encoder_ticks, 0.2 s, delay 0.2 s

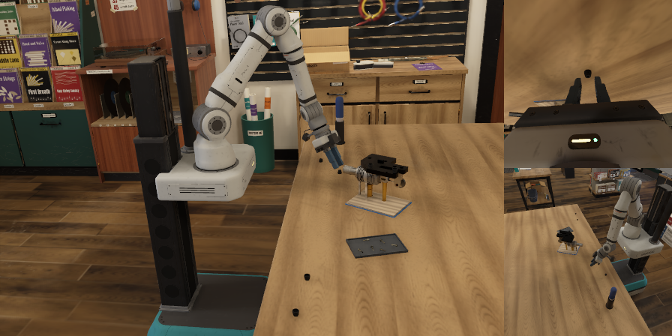R joints -34 34 129 -86 26 146, 487 165 37, 43 -24 -87, 49 87 0, 25. Torso joints 455. Base. Camera 529 -1617 758, -19 91 -38, 98 18 -7
1666,2436,3521,1066,2349,3704,25,455,0,0,2048

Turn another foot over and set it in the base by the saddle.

1667,2451,3518,1041,2349,3731,25,455,0,0,2048
